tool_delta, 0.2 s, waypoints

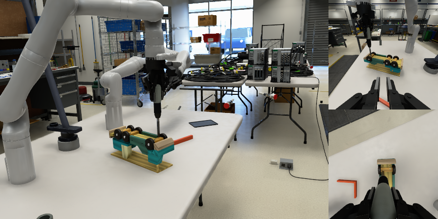R -38 215 1130, -1 100 1, -71 0 -70, 35. L 0 249 1471, -37 39 -85, -92 0 40, 14. Camera 509, -1 24 97, 100 4 0

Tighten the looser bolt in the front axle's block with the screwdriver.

R500500494500500500491 L500500500500500500500
